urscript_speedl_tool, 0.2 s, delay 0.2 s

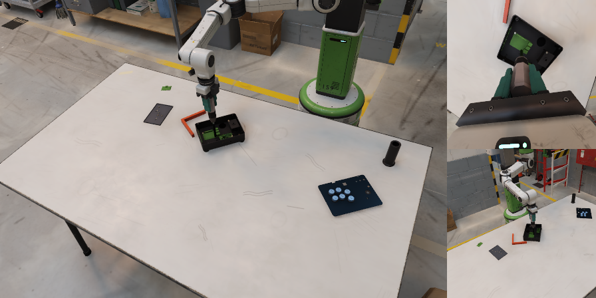R -140 935 1137, 0 100 0, 56 0 83, 33. Base. Camera 1897, -7 73 68, 100 9 0

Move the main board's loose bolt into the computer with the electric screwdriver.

speedl(in_tool([0.001, -0.003, -0.010, 0.00, 0.00, 0.00]), a=5)
rq_move(255)
set_base([0.000, 0.000, 0.00])
